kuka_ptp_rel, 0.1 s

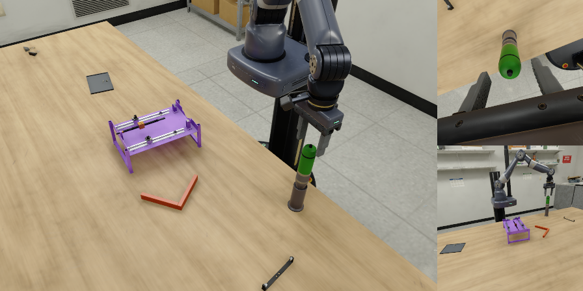R joints -59 50 65 0 65 66, 342 474 251, -1 -1 -100, -13 -99 1, 62. Torso joints 590. Base. Camera 931 858 842, -45 -59 -67, -79 61 1

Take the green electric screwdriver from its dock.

PTP_REL {A1 -0.12, A2 1.26, A3 0.14, A4 0.00, A5 -1.40, A6 0.11}
